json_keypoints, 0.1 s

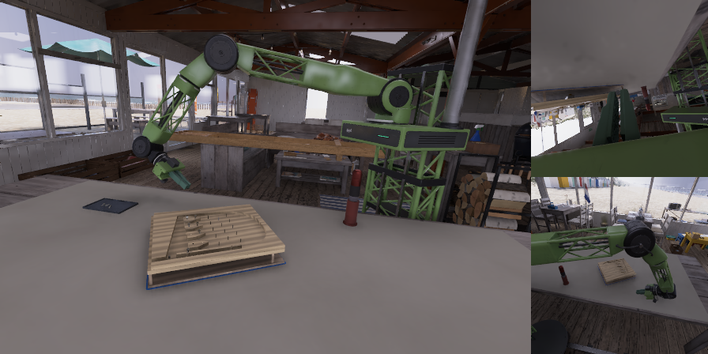R 858 -89 58, -60 58 -55, -68 -73 -2, 6. Base. Camera 903 908 379, -32 -91 -26, -95 32 5
{"arm": {"points": [931.0, -158.6, 123.3, 867.2, -79.8, 57.7, 849.6, -98.6, 57.3]}, "base": [0.0, 0.0, 0.000]}

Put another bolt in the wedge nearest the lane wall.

{"arm": {"points": [929.9, -134.5, 136.8, 864.6, -61.7, 66.5, 851.9, -77.1, 65.2]}, "base": [0.0, -0.1, 0.000]}
